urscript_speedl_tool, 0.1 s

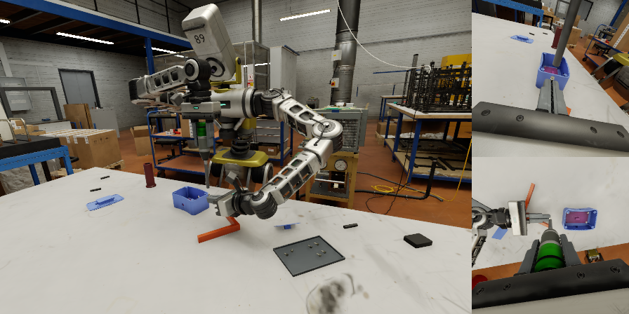R -105 142 665, 0 100 0, -90 0 43, 35. L -95 332 658, -74 22 64, 65 -1 76, 2. Base. Camera 406, -1 28 96, 100 5 0

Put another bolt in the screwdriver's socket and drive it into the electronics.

speedl(in_tool([0.000, 0.000, 0.000, 0.00, 0.00, 0.00]), a=5) # right
rq_move(198) # right
speedl(in_tool([0.000, 0.000, 0.000, 0.00, 0.00, 0.00]), a=5) # left
rq_move(255) # left
set_base([0.000, 0.000, 0.00])
